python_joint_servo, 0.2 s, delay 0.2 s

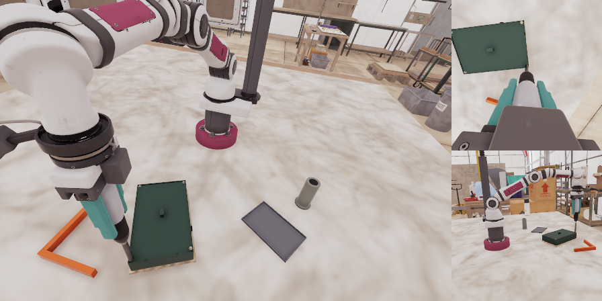R joints 4 56 39 -31 102 -140, 545 -30 953, -1 1 -100, 97 26 0, 34. Camera 697 155 1258, -78 -12 -62, -23 97 10
arm.servo_j([0.062, 0.978, 0.688, -0.542, 1.787, -2.450])
arm.gripper.move(0.034)

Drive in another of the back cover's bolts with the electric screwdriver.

arm.servo_j([0.062, 0.981, 0.700, -0.534, 1.769, -2.442])
arm.gripper.move(0.000)
